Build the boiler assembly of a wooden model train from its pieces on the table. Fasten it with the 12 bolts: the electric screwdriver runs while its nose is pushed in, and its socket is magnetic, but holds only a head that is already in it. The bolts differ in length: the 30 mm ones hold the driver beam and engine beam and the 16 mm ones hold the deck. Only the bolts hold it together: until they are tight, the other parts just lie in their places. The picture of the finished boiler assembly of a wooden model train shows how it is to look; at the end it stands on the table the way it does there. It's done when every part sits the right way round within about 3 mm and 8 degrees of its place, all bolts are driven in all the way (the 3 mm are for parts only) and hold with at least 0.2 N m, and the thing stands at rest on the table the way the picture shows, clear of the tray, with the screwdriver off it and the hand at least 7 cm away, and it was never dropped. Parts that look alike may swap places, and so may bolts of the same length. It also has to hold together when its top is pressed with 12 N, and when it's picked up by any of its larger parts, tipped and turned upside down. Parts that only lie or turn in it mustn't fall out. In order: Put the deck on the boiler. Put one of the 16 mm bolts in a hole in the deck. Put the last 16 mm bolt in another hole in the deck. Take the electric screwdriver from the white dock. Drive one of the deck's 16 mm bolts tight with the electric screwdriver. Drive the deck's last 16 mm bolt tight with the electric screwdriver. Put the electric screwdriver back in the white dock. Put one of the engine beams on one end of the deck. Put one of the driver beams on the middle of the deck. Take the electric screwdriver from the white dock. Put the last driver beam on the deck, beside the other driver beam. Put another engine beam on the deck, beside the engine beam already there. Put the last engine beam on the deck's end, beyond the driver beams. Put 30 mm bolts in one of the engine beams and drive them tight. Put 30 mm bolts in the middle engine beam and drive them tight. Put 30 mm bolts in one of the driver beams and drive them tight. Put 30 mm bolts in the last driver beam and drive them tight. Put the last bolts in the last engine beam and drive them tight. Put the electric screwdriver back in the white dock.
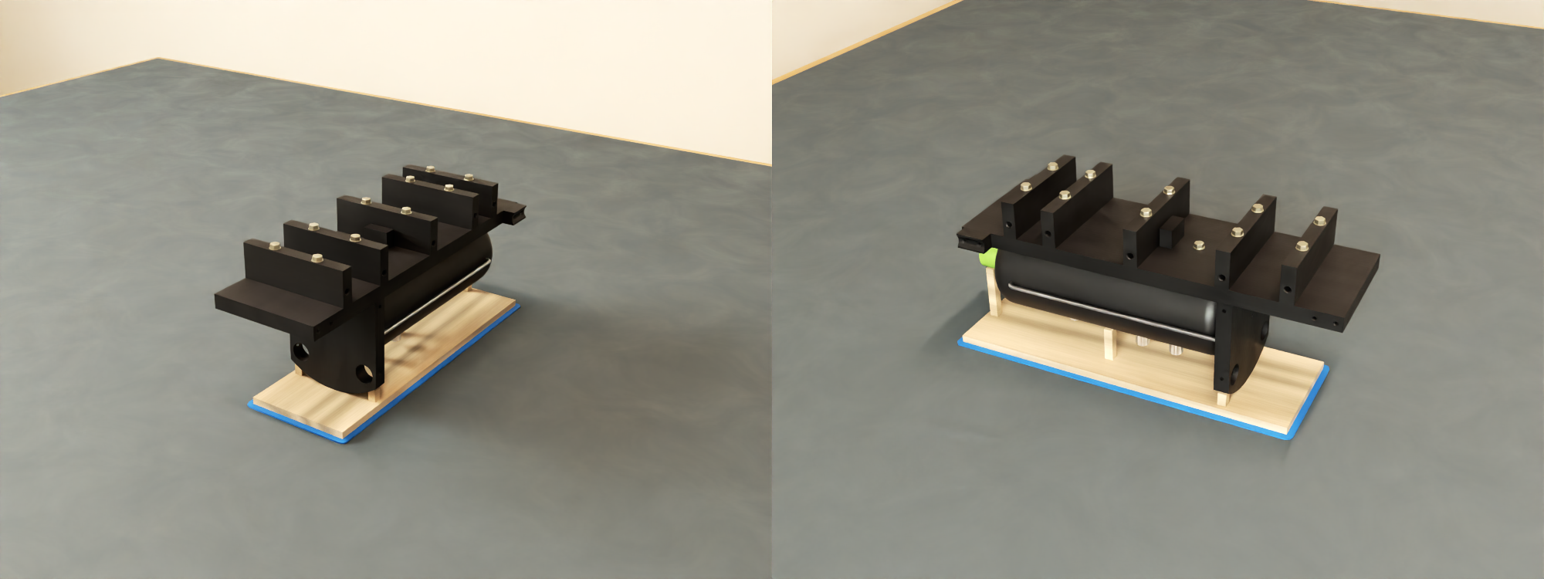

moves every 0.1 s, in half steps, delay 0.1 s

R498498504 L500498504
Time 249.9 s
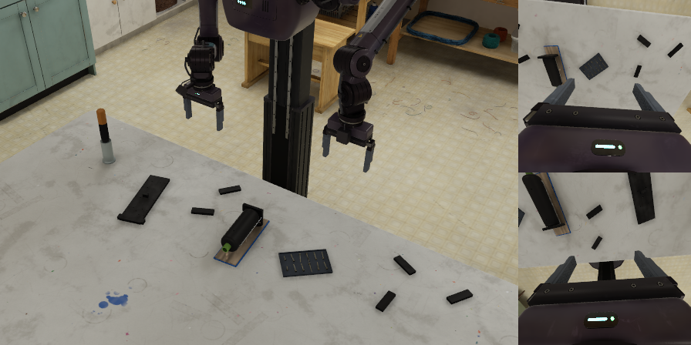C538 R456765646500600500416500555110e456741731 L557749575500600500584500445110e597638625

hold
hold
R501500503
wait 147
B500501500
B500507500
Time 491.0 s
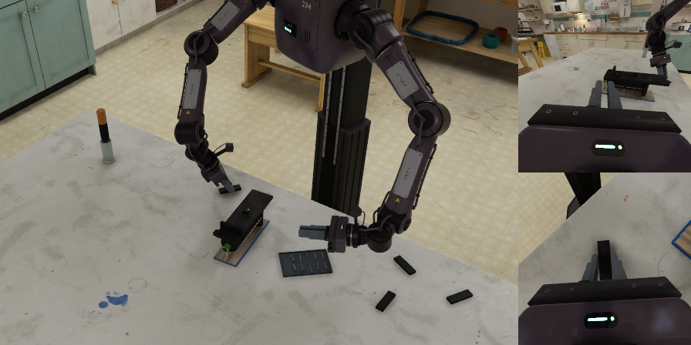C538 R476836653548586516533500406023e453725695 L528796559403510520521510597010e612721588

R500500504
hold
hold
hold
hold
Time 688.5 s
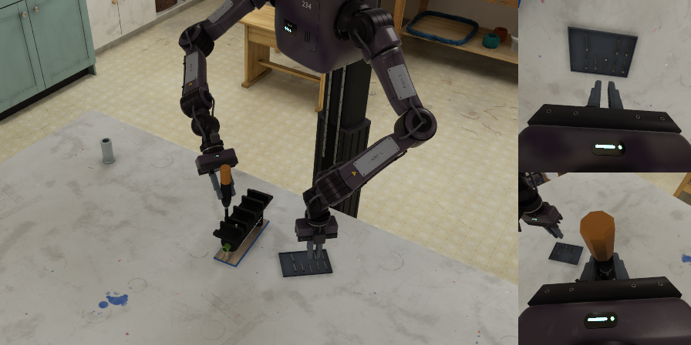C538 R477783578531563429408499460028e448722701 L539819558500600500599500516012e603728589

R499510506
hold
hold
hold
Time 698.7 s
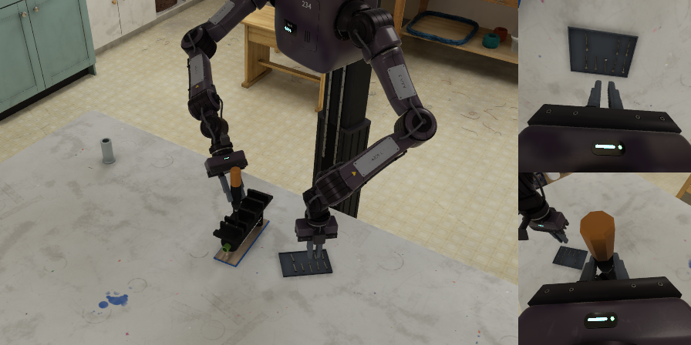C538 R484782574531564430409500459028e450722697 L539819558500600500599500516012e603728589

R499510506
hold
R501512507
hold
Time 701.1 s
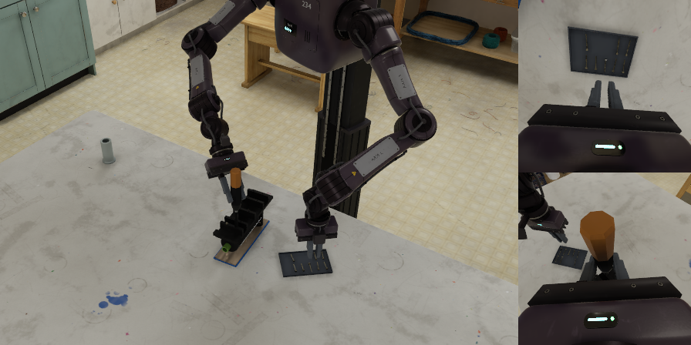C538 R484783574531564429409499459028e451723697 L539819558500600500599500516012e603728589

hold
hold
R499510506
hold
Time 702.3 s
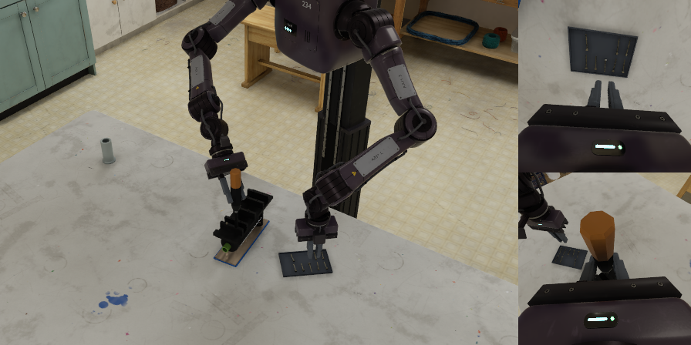C538 R484783574532564430409500458028e451722696 L539819558500600500599500516012e603728589

hold
hold
hold
hold
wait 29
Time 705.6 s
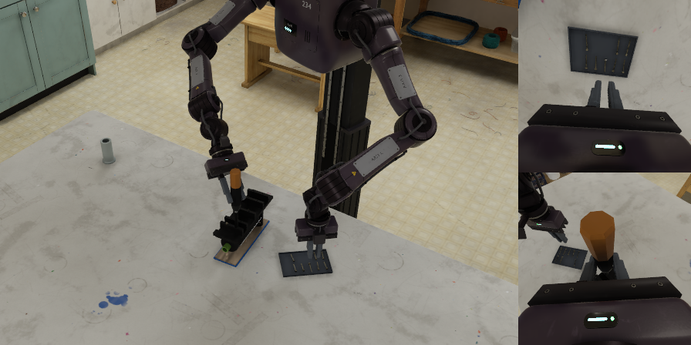C538 R484783574532564430409500459028e451723697 L539819558500600500599500516012e603728589

hold
hold
hold
hold
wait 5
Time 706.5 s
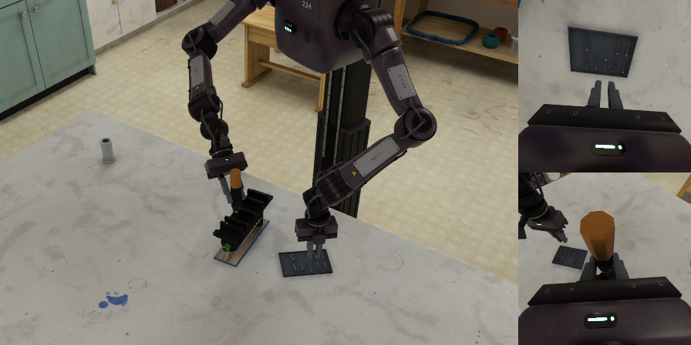C538 R484783574532564430409500459028e451723697 L539819558500600500599500516012e603728589

hold
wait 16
R500506504 L501506503
R501498503 L501518503
R501486503 L500530504
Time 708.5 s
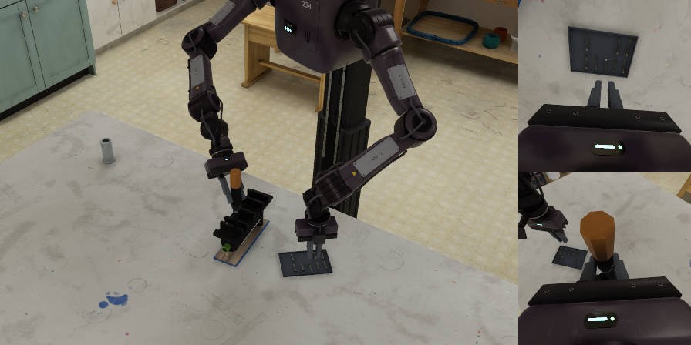C538 R484783574531564430409500459028e451722696 L540821558500600500599500516012e603728589

R501474503 L499538502
R490468517 L501538503
R472474544e471486535 L502528505
R456488570 L499516506
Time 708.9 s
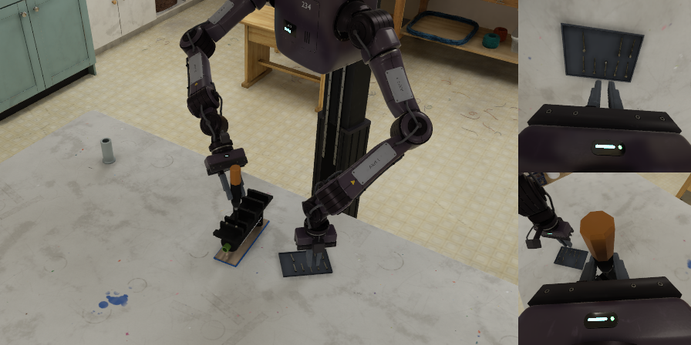C538 R483778576531565431409500459028e447720701 L540829557500600501599500516012e601731590

R446496583
R442500586
R442500586
R443500584e480482576
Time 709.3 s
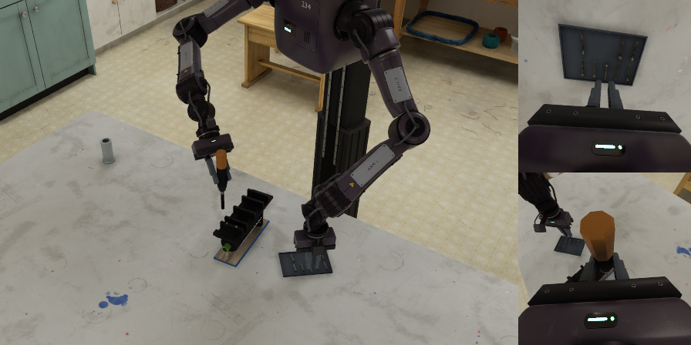C538 R471778594531565430409500459028e441719719 L539830558500600500599500516012e600731591

R442500586 L504498502
R442500588
R442502588
R442502586
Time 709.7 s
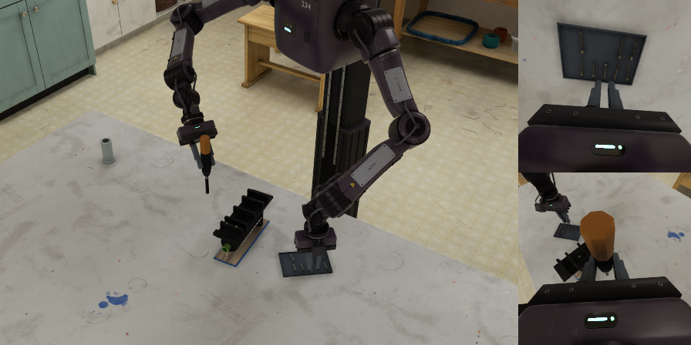C538 R458779613531565430409500459028e438714737 L539831558500600500599500516012e601731591

R442500586e498470565
R440500587
R440500587
R442502588
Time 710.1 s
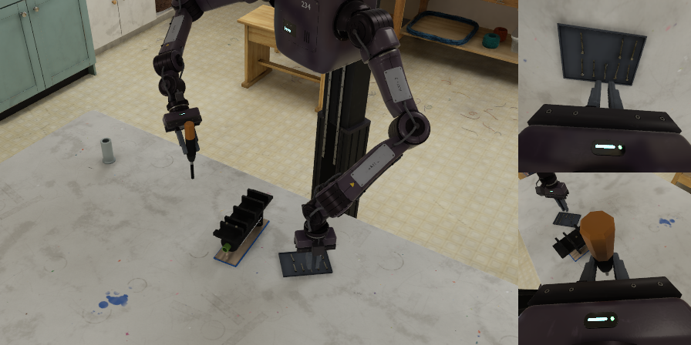C538 R445779632531565430409500459028e439707752 L539830558500600500599500516012e601731591

R442502586
R444502582
R447500580
R458500567
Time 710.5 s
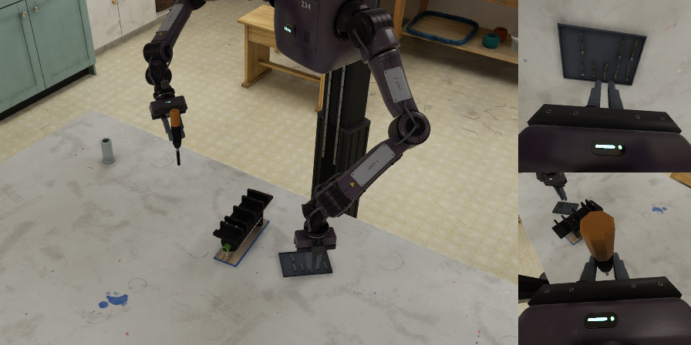C538 R432780650531565430409500459028e442702762 L539830558500600500599500516012e601731591

R471500546
R482498525
hold
hold
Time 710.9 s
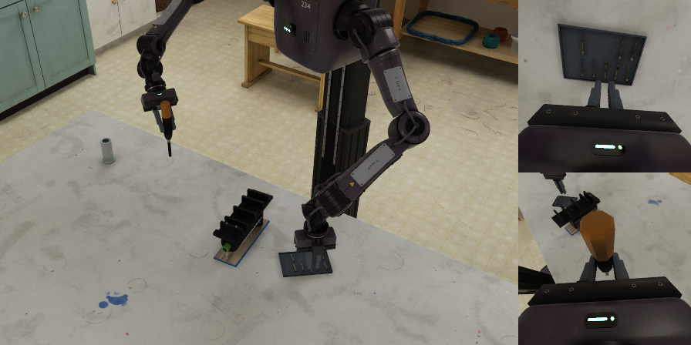C538 R426780659531565430409500459028e442700765 L539830558500600500599500516012e601731591

R504498502
hold
hold
hold
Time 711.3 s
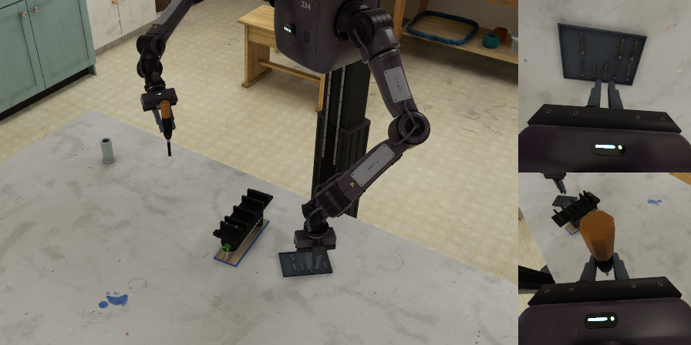C538 R426780659531565430409500459028e442700765 L539830558500600500599500516012e601731591

hold
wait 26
L500502509
L498508523
L497512536
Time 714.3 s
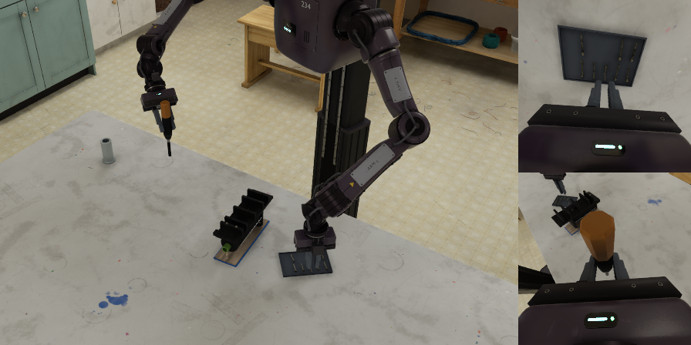C538 R426780659531565430409500459028e442700765 L539831560500600500599500516012e601732591

L494512539
L496514533
L498514519
L499512506
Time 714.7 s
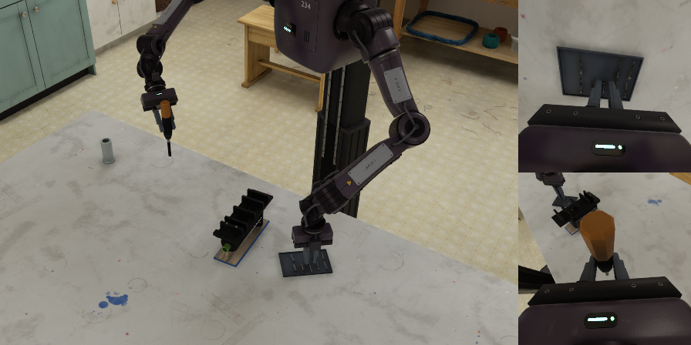C538 R426780659531565430409500459028e442700765 L538835567500600500599500516012e602734594

L502512501
L502510501
hold
hold
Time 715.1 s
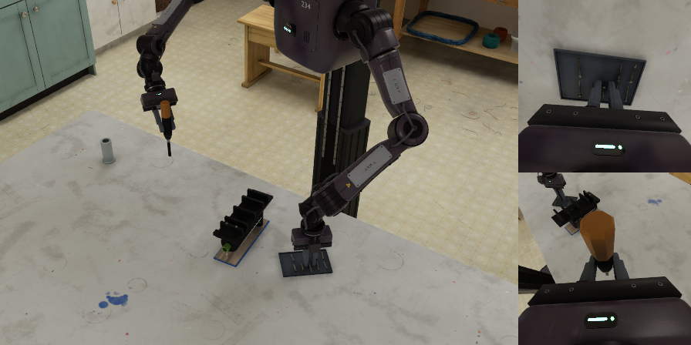C538 R426780659531565430409500459028e442700765 L538837567500600500599500516012e601734594

L502498501500500500495
hold
hold
hold
L502498501499500502497
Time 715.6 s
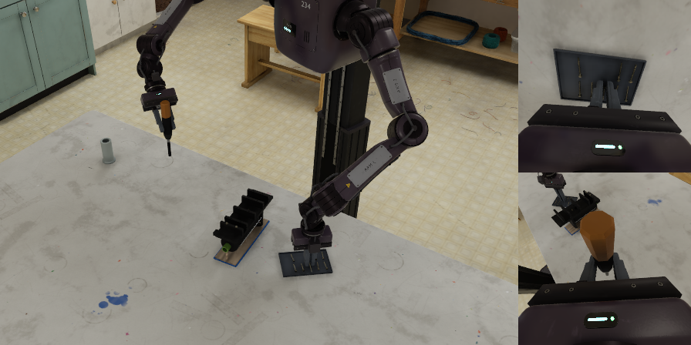C538 R426780659531565430409500459028e442700765 L538837566500600500599500516006e601734594

hold
hold
hold
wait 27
L501486503
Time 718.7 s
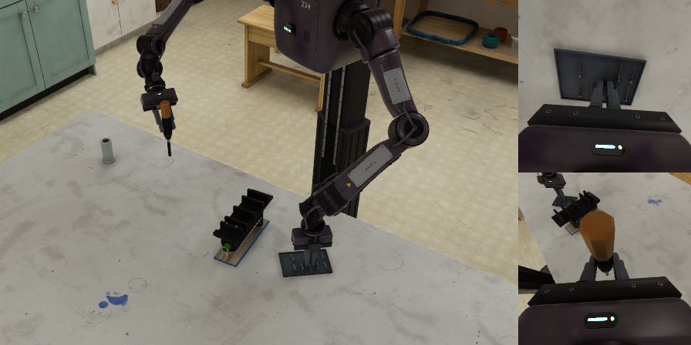C538 R426780659531565430409500459028e442700765 L538837566500600500599500516006e601734594

L498468504
L480456506506492511500
L454452515516478529500
L435454524526470540500
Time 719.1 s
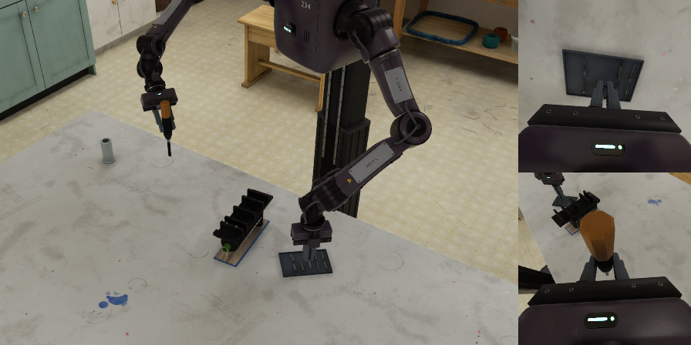C538 R426780659531565430409500459028e442700765 L534829568493600503598506521006e604733594

L426456529531468544500
L419454530537466545500
L417450529543464547500e488520521
L413446529549466548500
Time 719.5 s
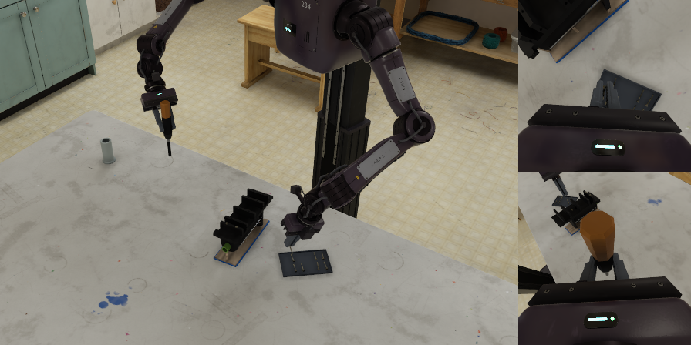C538 R426780659531565430409500459028e442700765 L517819574458588521583527549006e605736599

L411444528553468548500
R502498501 L413442529557470545500
L417440529556474542500
L421440526555480539500
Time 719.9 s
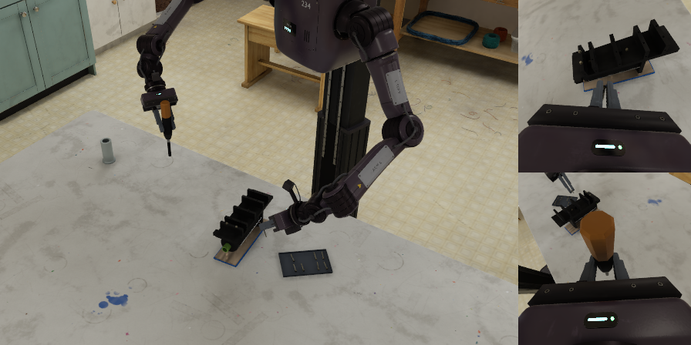C538 R426780659531565430409500459028e442700765 L498807580425555537557525578006e596743605

L428444525556486538500
L436458522551490533500
L445478520546494529500
L466500513531498520500
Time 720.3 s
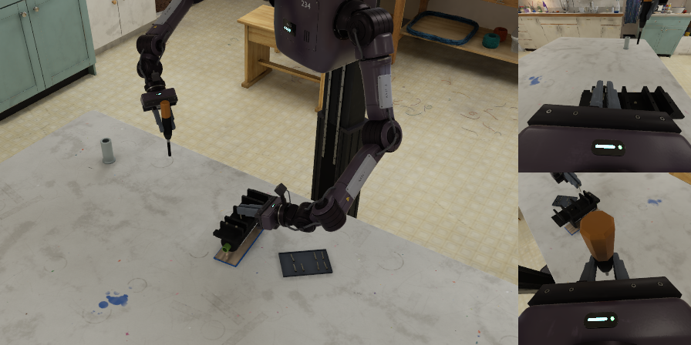C538 R426780659531565430409500459028e442700765 L482797585412516544545504589006e579746603

L487518505512500507500e445482467
L502520501502500501500
L504508500
hold
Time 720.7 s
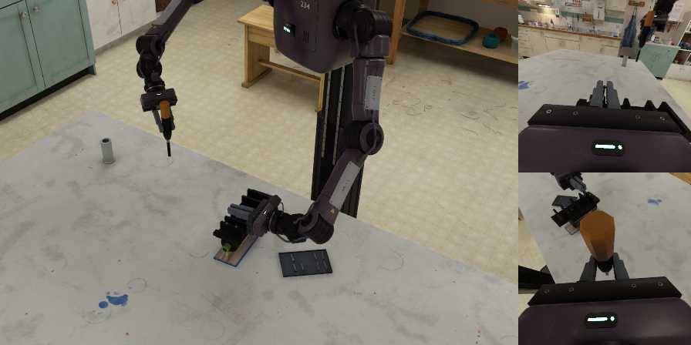C538 R425780659531565430409500459028e442700765 L478800586411506544544497590006e572743599

hold
hold
hold
hold
hold
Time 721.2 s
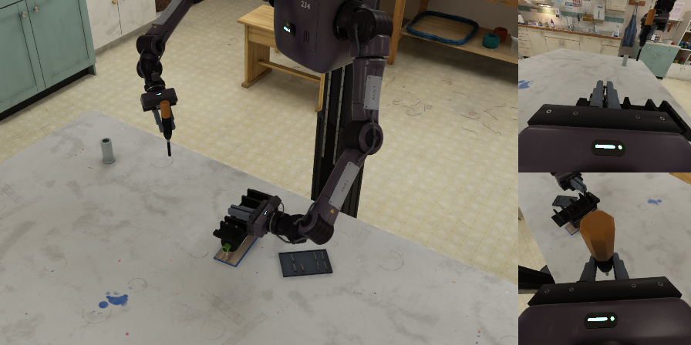C538 R426780659531565430409500459028e442700765 L478800586411507544544498590006e572743599

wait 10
L503498503
L505500504
hold
L504500502
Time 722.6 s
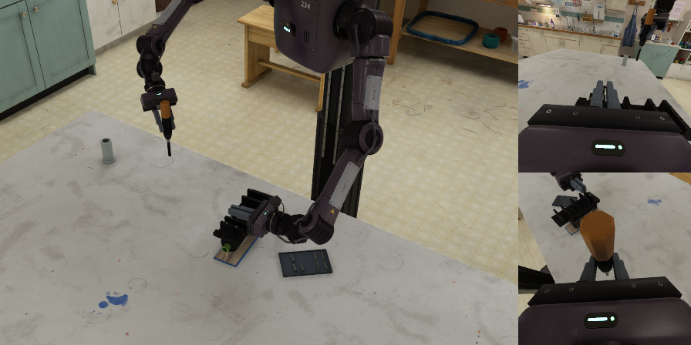C538 R426780659531565430409500459028e442700765 L479801586411507544544498590006e572743599

L504502502
L504502502
L502500501
L502500501e497494492
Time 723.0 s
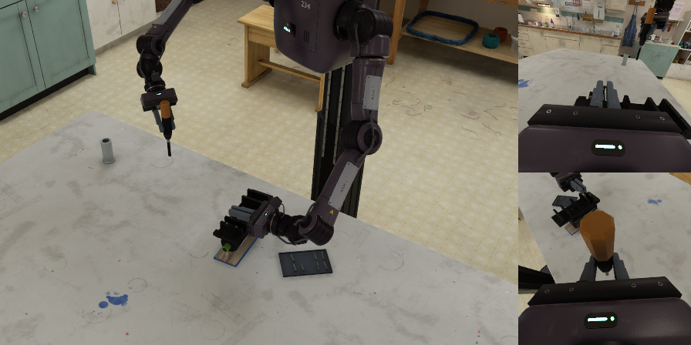C538 R426780659531565430409500459028e442700765 L479801586411507544544498590006e571743598

L504502502
L503504503
L504504502
hold
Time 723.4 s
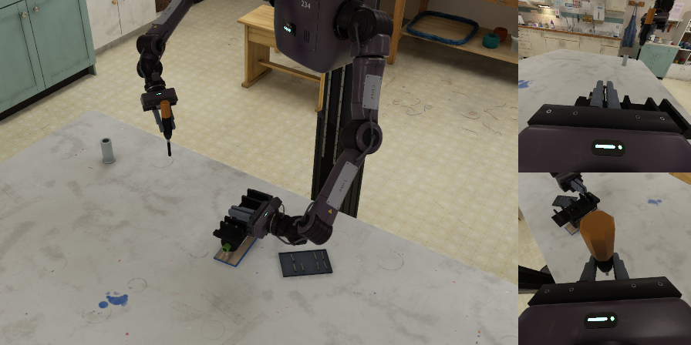C538 R426780659531565430409500459028e442700765 L479801586411506544544498590006e571742597

hold
hold
hold
hold
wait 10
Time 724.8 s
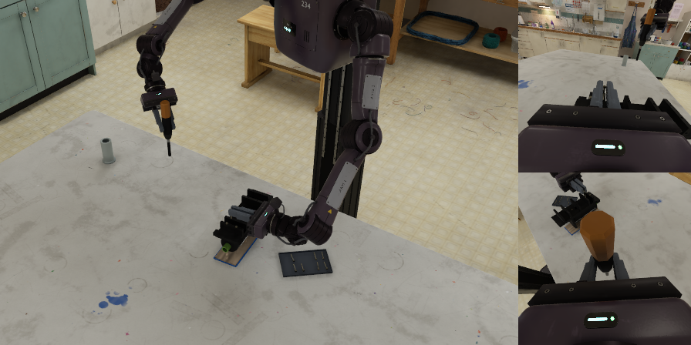C538 R426780659531565430409500459028e442700765 L479801586411506544544498590006e571742597

hold
L503498503
L503494503501500498500
hold
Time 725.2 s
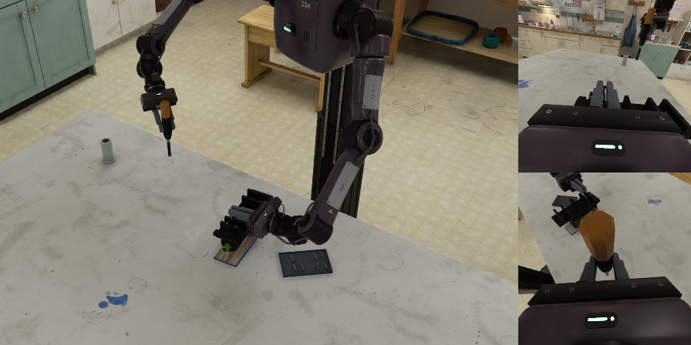C538 R425780659531565430409500459028e442700765 L479801586411506545544497590006e572743598

L504494502
hold
L504500502
L501502503
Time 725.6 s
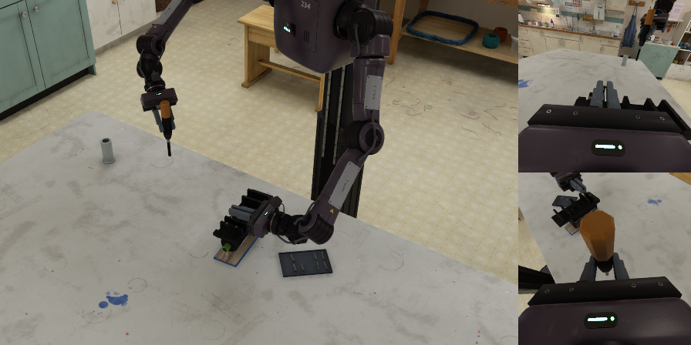C538 R426780659531565430409500459028e442700765 L479801586411506545544497590006e572743598

L502502501
L502502501
L504500502
hold
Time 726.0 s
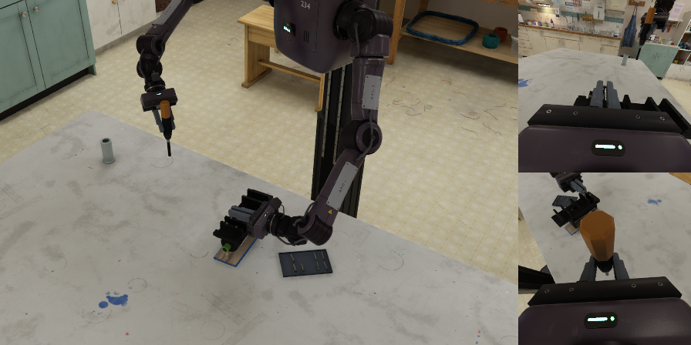C538 R425780659531565430409500459028e442700765 L479802586411506544544497590006e571742597

hold
hold
hold
hold
hold
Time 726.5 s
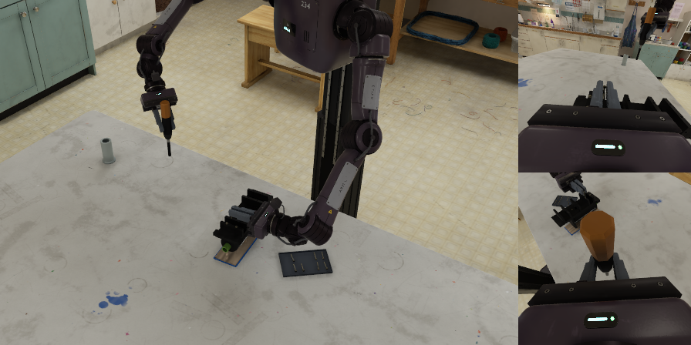C538 R426780659531565430409500459028e442700765 L479802586411506544544497590006e571742597

L502498501
L501504503
L503508503
L502508501e483490488
L502510501
